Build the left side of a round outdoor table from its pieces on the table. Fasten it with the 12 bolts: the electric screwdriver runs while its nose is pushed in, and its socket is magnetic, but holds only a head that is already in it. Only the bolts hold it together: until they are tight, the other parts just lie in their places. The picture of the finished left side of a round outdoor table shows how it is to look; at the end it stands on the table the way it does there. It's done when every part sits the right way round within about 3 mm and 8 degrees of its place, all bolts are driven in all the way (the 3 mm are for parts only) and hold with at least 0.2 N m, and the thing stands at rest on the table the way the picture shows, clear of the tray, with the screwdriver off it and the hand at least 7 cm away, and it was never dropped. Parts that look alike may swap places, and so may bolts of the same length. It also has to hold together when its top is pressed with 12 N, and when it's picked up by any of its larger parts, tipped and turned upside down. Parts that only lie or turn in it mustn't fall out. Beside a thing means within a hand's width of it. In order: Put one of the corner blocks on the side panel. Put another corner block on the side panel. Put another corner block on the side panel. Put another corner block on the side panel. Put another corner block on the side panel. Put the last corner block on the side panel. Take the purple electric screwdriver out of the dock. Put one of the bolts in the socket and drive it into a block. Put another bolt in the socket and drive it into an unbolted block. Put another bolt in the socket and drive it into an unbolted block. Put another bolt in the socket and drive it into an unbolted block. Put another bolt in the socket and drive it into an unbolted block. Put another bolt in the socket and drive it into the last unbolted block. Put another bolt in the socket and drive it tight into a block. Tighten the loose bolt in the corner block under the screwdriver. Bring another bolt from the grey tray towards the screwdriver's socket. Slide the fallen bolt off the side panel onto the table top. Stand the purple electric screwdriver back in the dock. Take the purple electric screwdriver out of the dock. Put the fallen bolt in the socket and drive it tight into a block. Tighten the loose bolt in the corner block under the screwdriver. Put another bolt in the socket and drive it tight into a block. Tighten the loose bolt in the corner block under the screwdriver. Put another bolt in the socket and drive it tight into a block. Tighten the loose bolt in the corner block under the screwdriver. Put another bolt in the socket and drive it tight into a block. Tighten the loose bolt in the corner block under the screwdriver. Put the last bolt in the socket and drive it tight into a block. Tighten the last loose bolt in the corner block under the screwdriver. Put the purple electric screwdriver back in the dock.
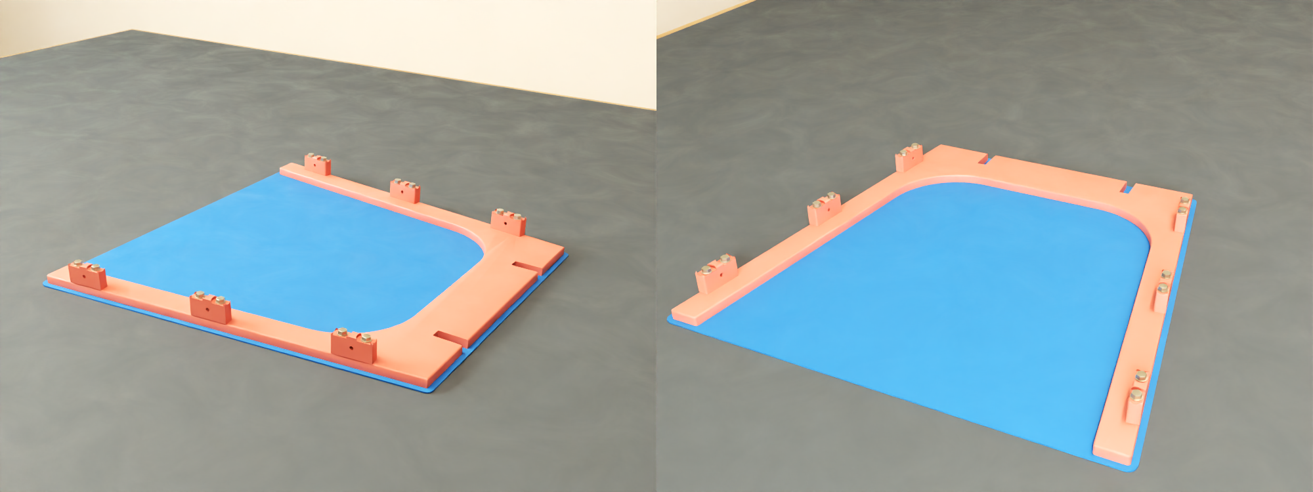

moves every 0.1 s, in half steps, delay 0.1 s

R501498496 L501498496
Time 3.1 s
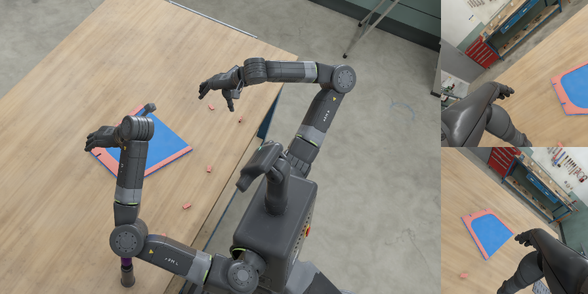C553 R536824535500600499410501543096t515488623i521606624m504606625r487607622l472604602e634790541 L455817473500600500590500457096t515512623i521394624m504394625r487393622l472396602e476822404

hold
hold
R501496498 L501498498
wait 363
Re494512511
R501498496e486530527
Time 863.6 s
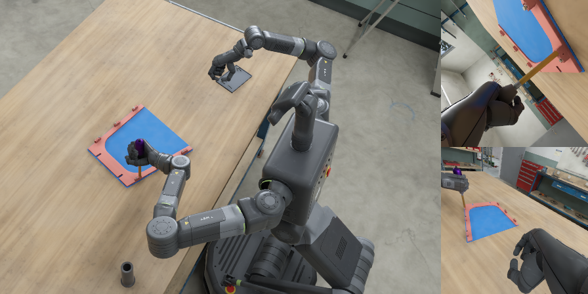C553 R543859593497594465400501509000t517536606i519558608m506543574r490540566l479539560e644836618 L458868502402510483515484403000t536437603i520464571m505465571r491470566l479471565e500837412

L503486497
L501492498
hold
hold
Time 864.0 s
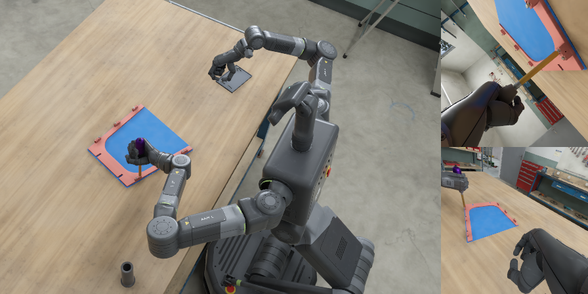C553 R543859593497594465400500509000t517536606i519558608m506543574r490540566l479539560e644836618 L458866502402510483515484403000t536437603i520464571m505465571r491470566l479471565e500836412

Ll499490483
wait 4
Lr498487486
hold
hold
hold
Ll500490483
hold
hold
hold
L501496496501500498500
L498496493501496498500
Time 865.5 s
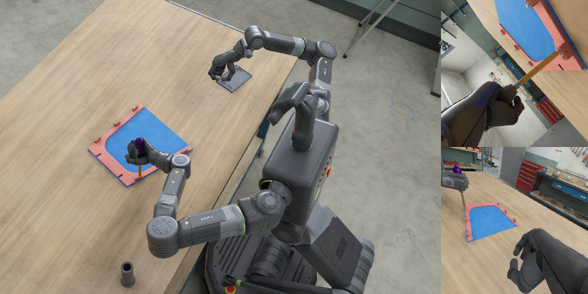C553 R543859593497594465400500509000t517536606i519558608m506543574r490540566l479539560e644836618 L458866502402510483515483403000t536437603i520464571m505465571r491470566l479471565e500836412

L494496488501490498500
L491498485501486498500
L490498484501486498500
L491498485501488498500
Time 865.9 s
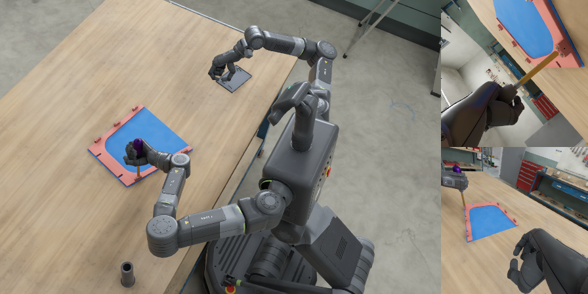C553 R543859593497594465400500509000t517536606i519558608m506543574r490540566l479539560e644836618 L457866500403510478521484403000t536437603i520464571m505465571r491470566l479471565e499836413

L494496488500490500500
L499496492
L501496496500496500500
L501498496
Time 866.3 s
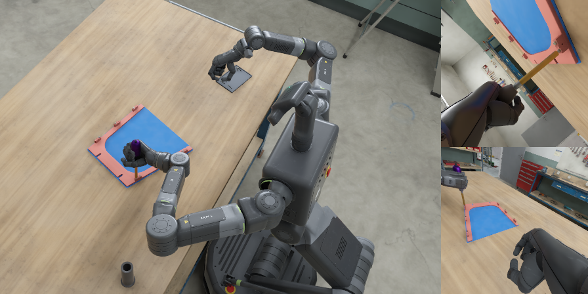C553 R543859593497594465400500509000t517536606i519558608m506543574r490540566l479539560e644836618 L456866497405510471527484405000t536437603i520464571m505465571r491470566l479471565e499837414

hold
hold
Lm501490483
hold
hold
Ll500490482
hold
hold
Lr499487487
hold
hold
hold
hold
Lm500490483
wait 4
Ll500489483
hold
Li501492486r498487487
hold
hold
L500498497500500497500
hold
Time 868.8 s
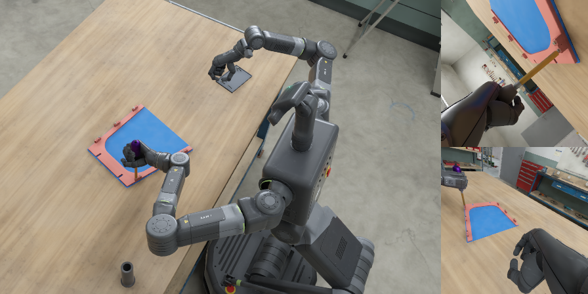C553 R543859593497594465400500509000t517536606i519558608m506543574r490540566l479539560e644836618 L455866497405510470528484405000t536437603i520464570m506465571r491470566l479471565e499837414

L498498499501500498500
L500500500
L503502500
L503502500m500490483
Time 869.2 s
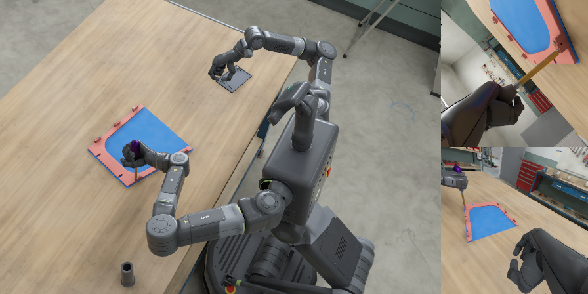C553 R543859593497594465400500509000t517536606i519558608m506543574r490540566l479539560e644836618 L455867497405510470528484405000t536437603i520464570m506465571r491470566l479471565e499837414

L501502498
L501502498
L503502497
L503504497i501491487
